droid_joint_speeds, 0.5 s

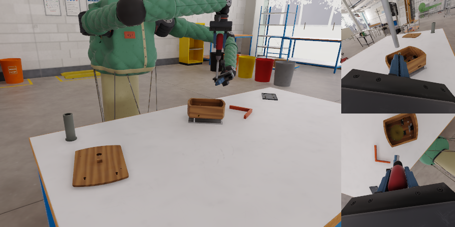R joints 95 5 -83 99 -84 96 -41, 613 255 368, 0 0 -100, -70 -72 0, 35. L joints 39 79 -69 124 14 19 -159, 613 269 168, 46 -88 -10, -81 -37 -45, 2. Torso joints 680. Camera 1578 -705 477, -78 53 -34, 56 83 1

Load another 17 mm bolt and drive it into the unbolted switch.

[-0.01, -0.01, -0.01, -0.01, -0.01, -0.01, 0.00, 0.99, 0.00, 0.00, 0.00, 0.00, 0.00, 0.00, 0.00, 1.00, 0.000]
